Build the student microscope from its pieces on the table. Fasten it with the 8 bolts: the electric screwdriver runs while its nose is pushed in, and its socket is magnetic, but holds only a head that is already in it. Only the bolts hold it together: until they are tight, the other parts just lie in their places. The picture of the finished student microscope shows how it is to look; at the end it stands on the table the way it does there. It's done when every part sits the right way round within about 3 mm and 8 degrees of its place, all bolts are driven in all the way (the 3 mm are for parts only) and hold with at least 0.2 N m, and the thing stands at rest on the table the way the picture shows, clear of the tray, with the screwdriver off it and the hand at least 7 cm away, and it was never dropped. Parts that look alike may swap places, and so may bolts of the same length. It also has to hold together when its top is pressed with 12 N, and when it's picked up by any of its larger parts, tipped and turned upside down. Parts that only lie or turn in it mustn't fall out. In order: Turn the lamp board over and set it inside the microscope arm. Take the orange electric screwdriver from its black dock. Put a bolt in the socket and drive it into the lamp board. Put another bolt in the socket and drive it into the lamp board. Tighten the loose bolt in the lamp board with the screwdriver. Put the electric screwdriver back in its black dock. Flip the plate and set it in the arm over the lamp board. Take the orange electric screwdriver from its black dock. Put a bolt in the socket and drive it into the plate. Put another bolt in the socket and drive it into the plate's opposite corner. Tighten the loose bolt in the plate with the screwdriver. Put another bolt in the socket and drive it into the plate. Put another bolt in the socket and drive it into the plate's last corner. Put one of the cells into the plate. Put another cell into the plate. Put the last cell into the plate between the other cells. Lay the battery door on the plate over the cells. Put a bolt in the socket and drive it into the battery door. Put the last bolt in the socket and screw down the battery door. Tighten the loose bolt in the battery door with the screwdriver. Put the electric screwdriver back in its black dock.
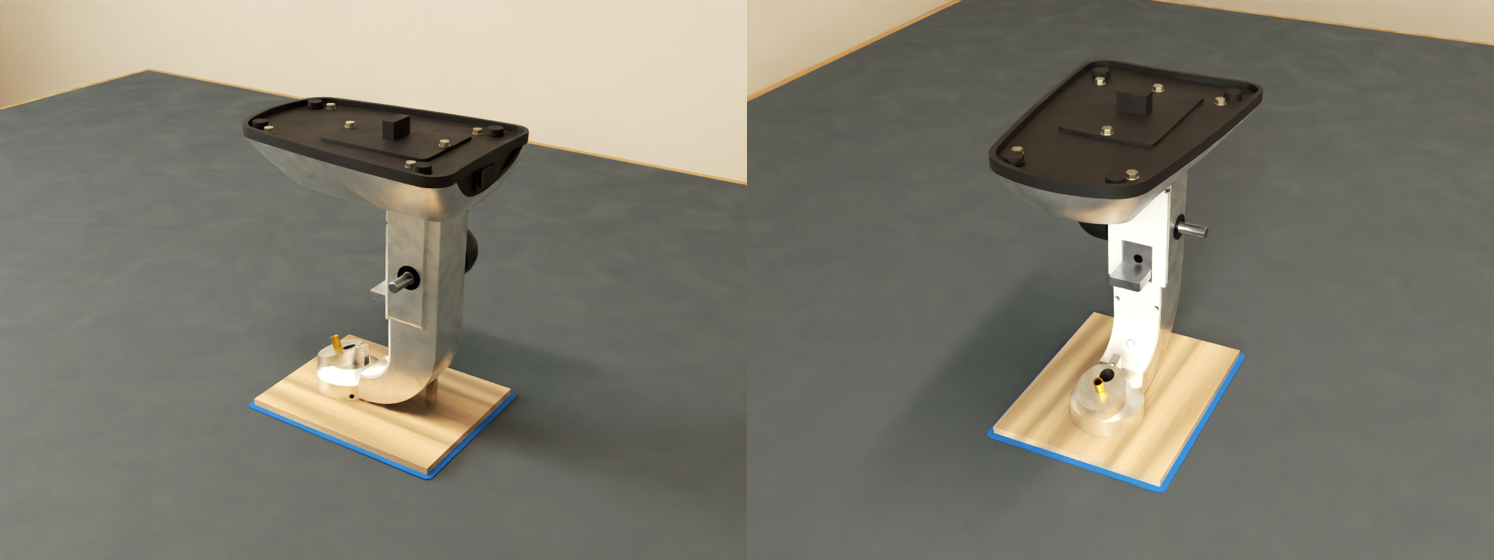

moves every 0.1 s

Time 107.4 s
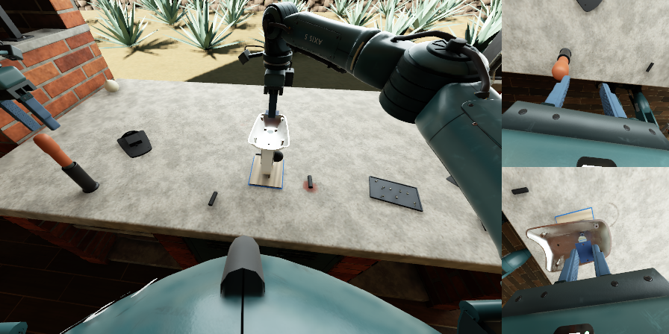C546 R514571373500600500514500599025e558523312 L372564343512599500598488486056e377529271

L472505506500497511500
L482504504500498508500
L491502503
L497501502
hold
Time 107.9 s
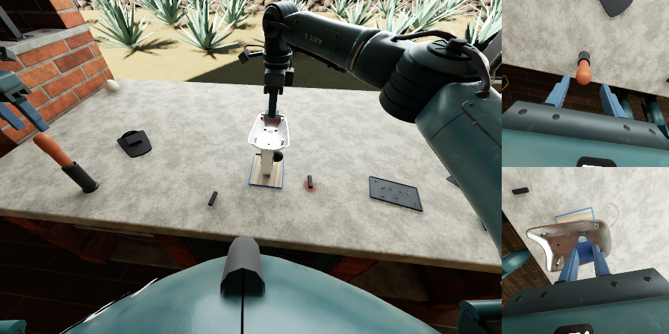C546 R514570373500600500514500599025e558522312 L363565344501600500599499490056e378528273

hold
hold
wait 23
R500501500
R500505499
R501512499
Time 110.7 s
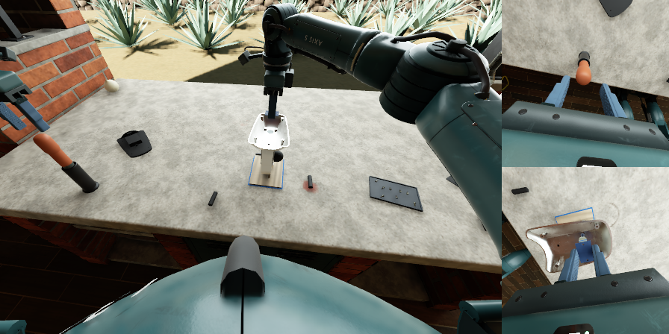C546 R514572372500600500514500599025e558523312 L363565344500600500599500490056e378528273

R502518499
R501522499499501500500
R500523498
R500519499
R501513500
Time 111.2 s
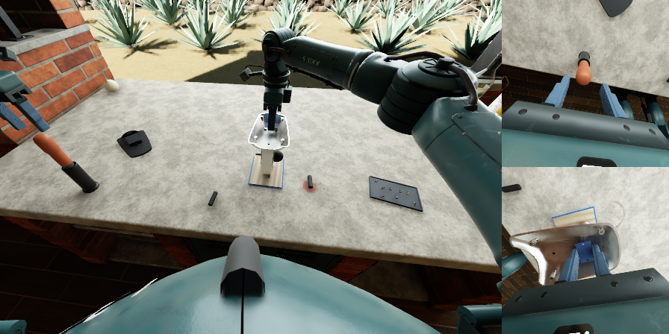C546 R514582372500600499515501599025e560528313 L363565344500600500599500490056e378528273

R501507500
hold
R500501500
hold
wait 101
R499501500
